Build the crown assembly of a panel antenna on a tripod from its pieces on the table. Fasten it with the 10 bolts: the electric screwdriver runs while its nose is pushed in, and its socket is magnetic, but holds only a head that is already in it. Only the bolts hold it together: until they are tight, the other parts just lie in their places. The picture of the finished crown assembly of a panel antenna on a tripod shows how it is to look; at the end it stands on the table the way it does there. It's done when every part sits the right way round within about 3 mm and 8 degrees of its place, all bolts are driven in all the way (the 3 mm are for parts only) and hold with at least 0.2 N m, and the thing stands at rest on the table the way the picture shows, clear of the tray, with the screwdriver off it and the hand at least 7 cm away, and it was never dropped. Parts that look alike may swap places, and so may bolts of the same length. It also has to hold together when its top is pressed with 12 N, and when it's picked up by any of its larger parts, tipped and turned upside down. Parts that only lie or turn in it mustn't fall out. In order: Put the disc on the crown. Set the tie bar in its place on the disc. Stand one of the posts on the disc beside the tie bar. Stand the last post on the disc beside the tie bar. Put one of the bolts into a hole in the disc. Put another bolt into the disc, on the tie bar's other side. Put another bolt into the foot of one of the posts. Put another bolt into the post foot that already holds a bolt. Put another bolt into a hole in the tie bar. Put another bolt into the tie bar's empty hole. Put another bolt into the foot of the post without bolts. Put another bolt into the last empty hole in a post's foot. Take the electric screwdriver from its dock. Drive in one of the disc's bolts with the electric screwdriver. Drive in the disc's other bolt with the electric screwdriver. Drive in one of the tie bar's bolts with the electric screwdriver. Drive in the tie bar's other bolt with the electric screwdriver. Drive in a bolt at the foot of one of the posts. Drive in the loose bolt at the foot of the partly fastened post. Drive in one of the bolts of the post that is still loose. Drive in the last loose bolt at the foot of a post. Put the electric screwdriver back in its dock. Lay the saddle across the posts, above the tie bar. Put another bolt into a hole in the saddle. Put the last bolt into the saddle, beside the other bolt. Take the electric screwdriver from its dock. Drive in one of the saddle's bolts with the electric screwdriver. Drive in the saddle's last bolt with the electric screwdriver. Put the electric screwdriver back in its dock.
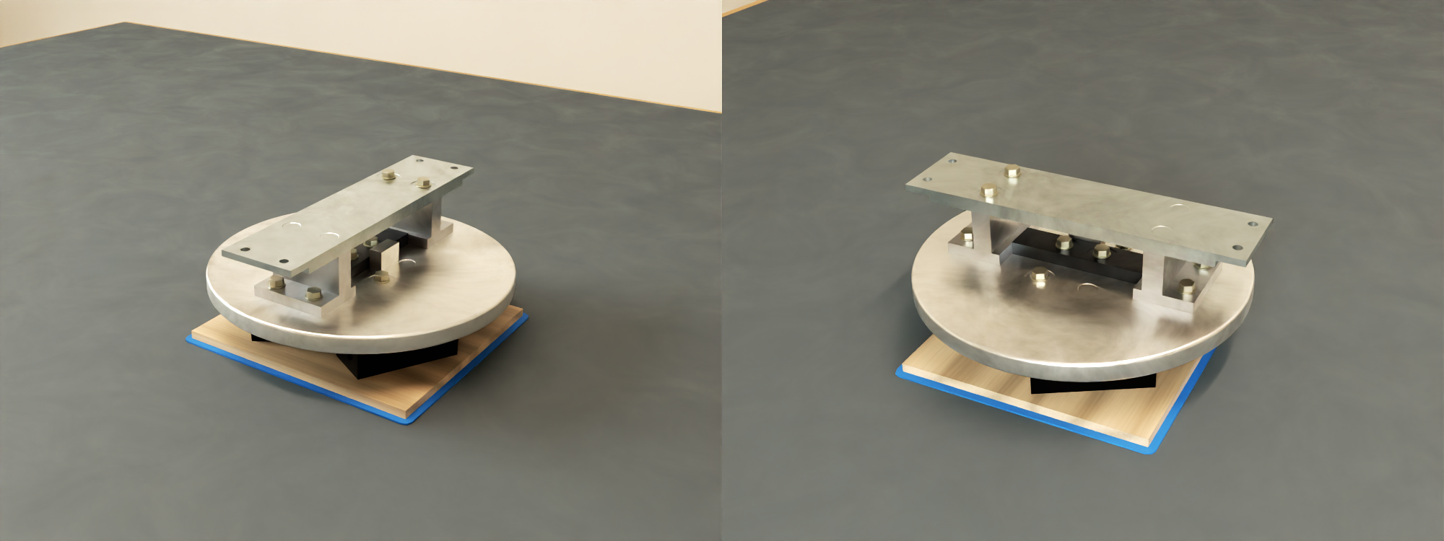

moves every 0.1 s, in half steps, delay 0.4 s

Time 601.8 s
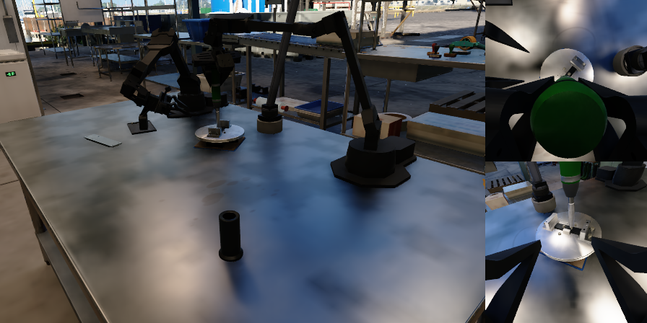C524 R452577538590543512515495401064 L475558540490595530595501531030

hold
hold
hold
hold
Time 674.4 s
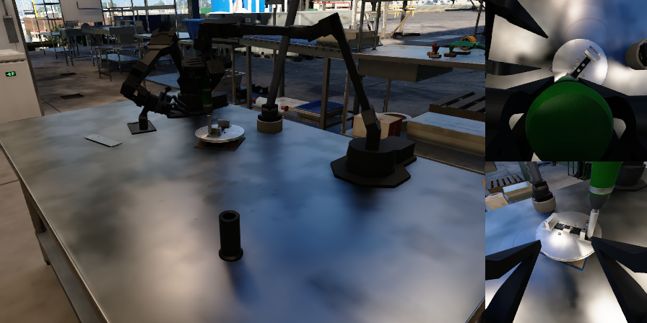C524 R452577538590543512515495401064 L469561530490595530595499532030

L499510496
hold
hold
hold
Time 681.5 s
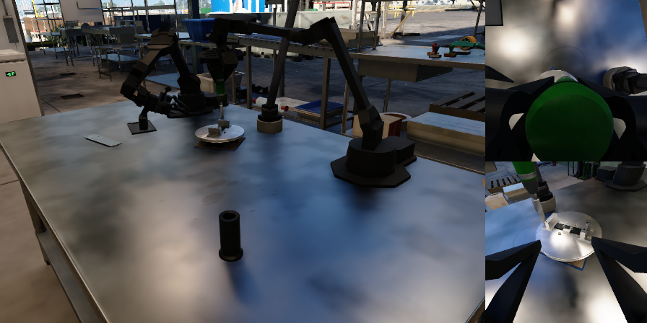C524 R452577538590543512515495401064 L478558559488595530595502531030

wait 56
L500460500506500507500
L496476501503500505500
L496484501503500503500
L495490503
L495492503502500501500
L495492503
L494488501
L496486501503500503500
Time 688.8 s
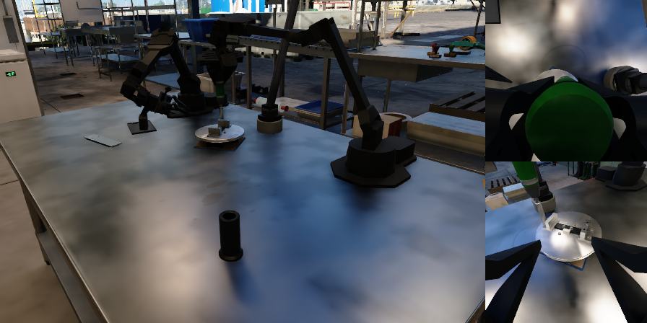C524 R452577538590543512515495401064 L478560559489595529595501531030

hold
hold
hold
hold
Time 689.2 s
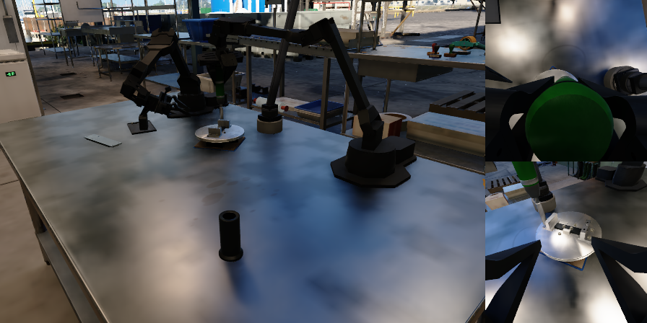C524 R452577538590543512515495401064 L477560559489595529595501531030

hold
hold
hold
hold
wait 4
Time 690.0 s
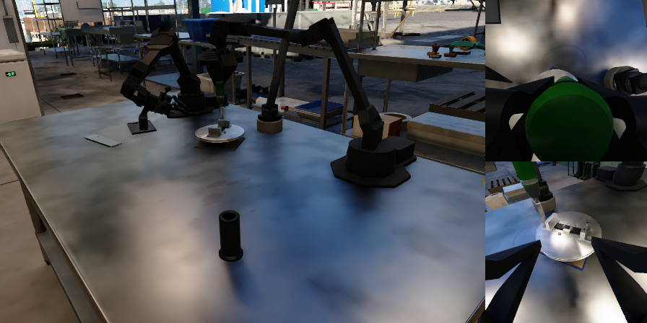C524 R452577538590543512515495401064 L477560559489595529595501531030

hold
hold
hold
hold
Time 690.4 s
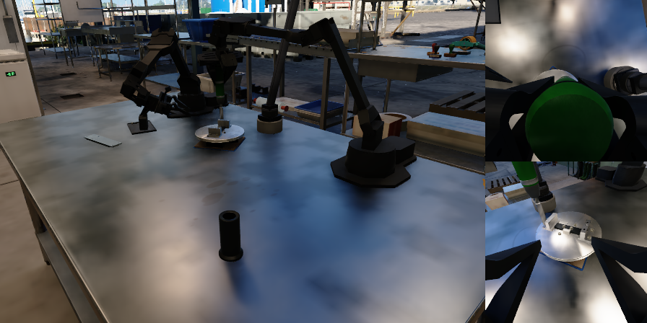C524 R452577538590543512515495401064 L477560559489595529595501531030

hold
hold
hold
hold
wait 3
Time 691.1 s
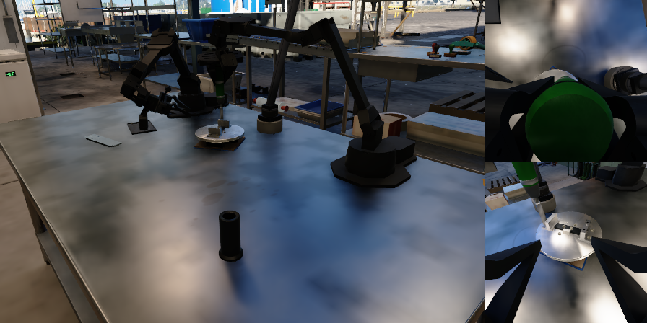C524 R452577538590543512515495401064 L477560559489595529595501531030

hold
hold
hold
hold
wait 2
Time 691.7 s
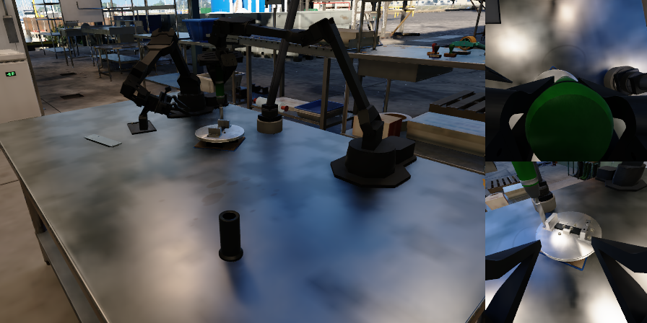C524 R452577538590543512515495401064 L477560559489595530595501531030

hold
hold
hold
hold
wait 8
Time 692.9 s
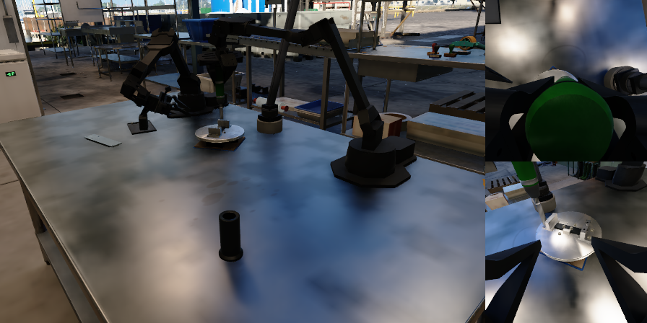C524 R452577538590543512515495401064 L477560559489595530595501531030

hold
hold
hold
hold
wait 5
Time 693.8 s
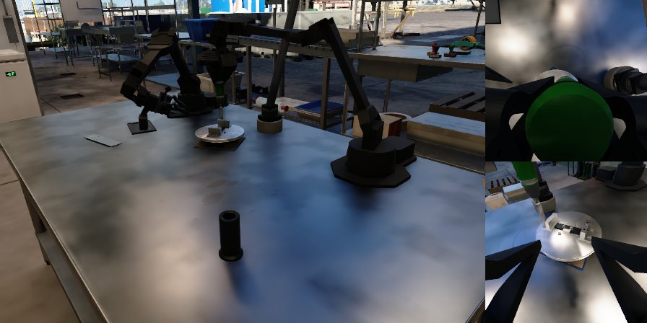C524 R452577538590543512515495401064 L477560559489595530595501531030

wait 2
L499486502
L498492500500500502500
L498498500500500500500
L500504500
L500506500498500499500
L500508500
L500510500
L500508498
L500510498498500499500
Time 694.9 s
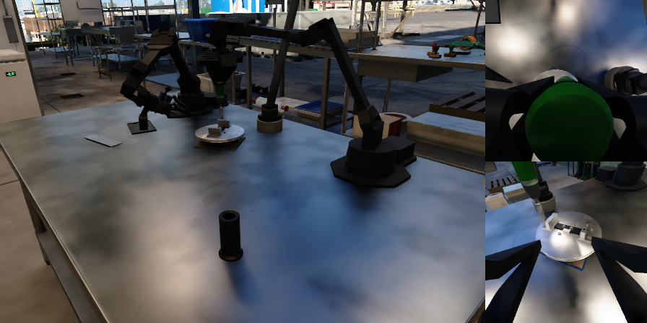C524 R452577538590543512515495401064 L477560559489595529595501531030

hold
L500512498
L500512498
hold
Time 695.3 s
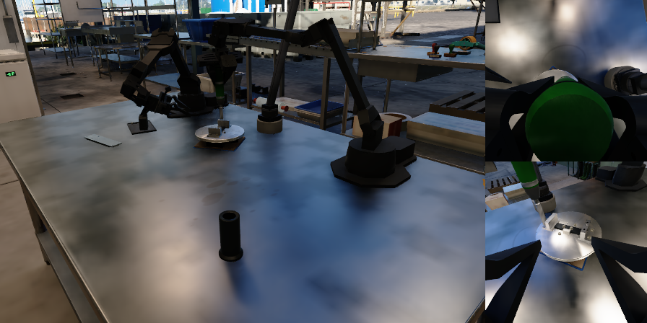C524 R452577538590543512515495401064 L477561559489595529595501531030

L500514498
L500516498497500497500
hold
hold
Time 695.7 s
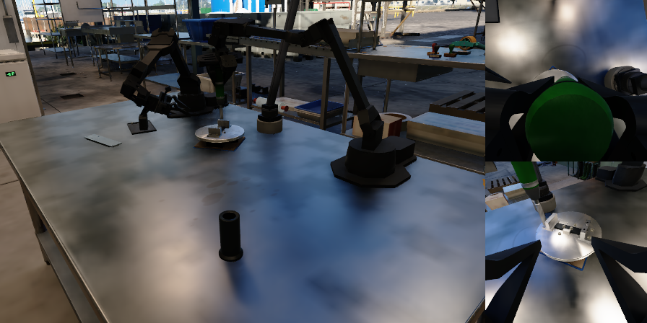C524 R452577538590543512515495401064 L477561559490595529595501531030

hold
L500514498
hold
hold
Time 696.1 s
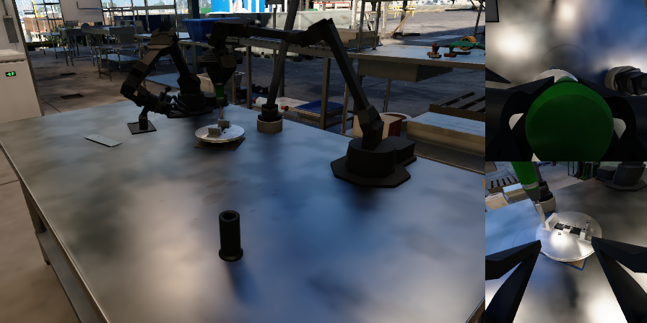C524 R452577538590543512515495401064 L477561559490595529595501531030

hold
hold
L500514498
hold
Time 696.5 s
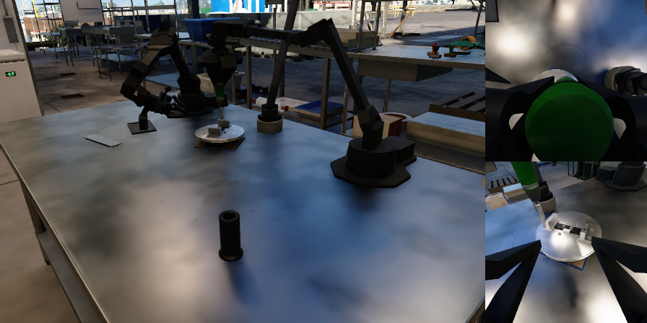C524 R452577538590543512515495401064 L477562559490595529595501531030

hold
hold
hold
L500514498
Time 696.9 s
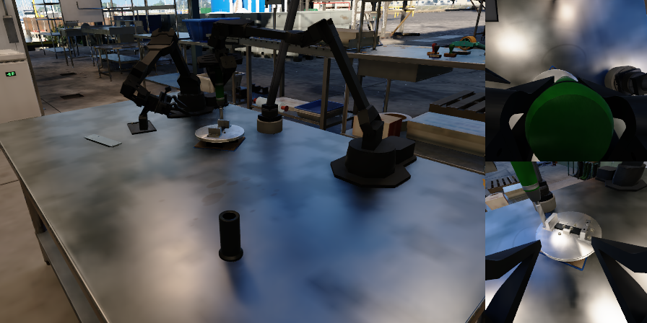C524 R452577538590543512515495401064 L477562559490595529595500531030

hold
hold
hold
hold
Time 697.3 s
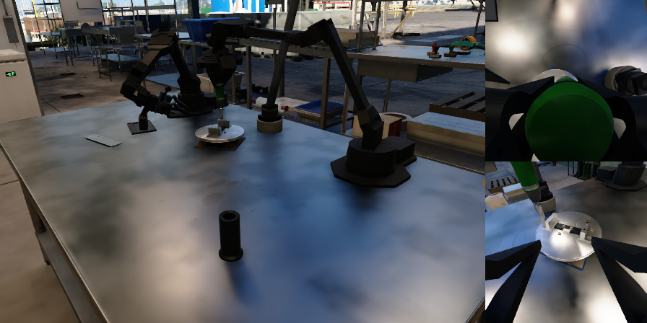C524 R452577538590543512515495401064 L477562559490595529595500531030

L500514498
hold
hold
hold
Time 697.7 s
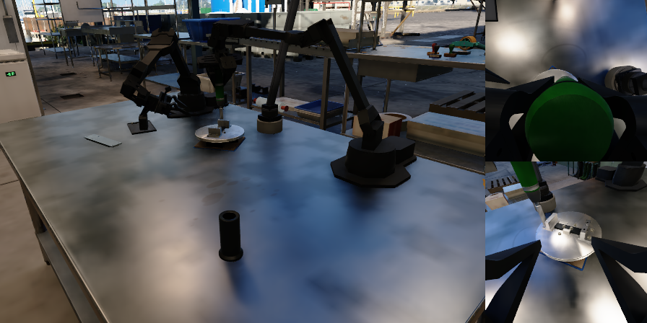C524 R452577538590543512515495401064 L477562559490595529595500531030

L500514498
hold
hold
L500514498
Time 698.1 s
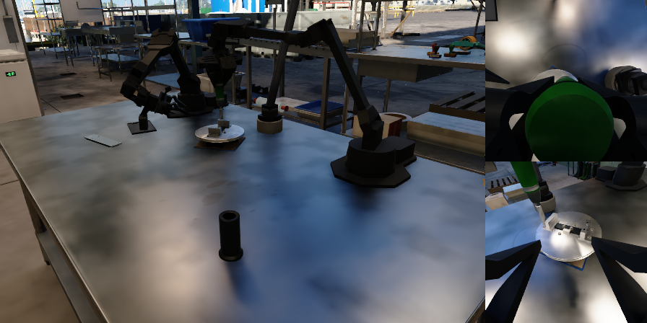C524 R452577538590543512515495401064 L477562559490595529595500531030

hold
L500514498
L500514498496506499500
L500514498
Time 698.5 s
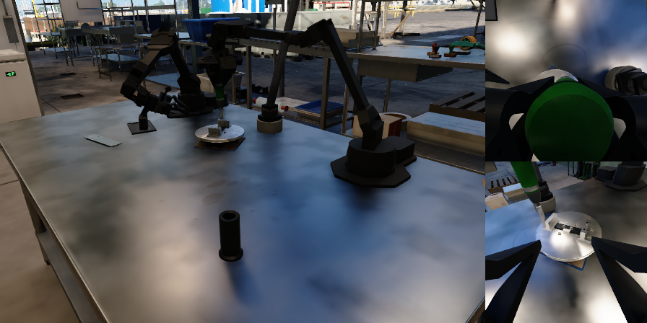C524 R452577538590543512515495401064 L477562559490595529595500531030

hold
hold
L500516498
hold
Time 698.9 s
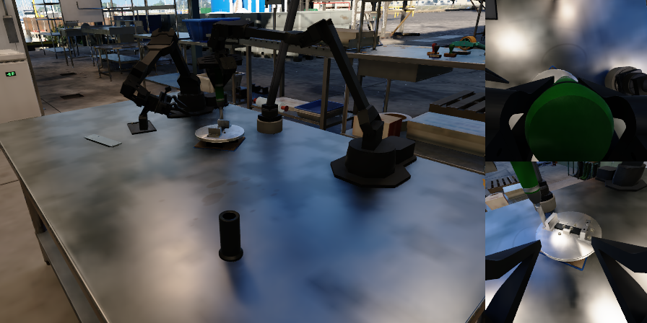C524 R452577538590543512515495401064 L477563559490595529595500532030

hold
hold
hold
hold
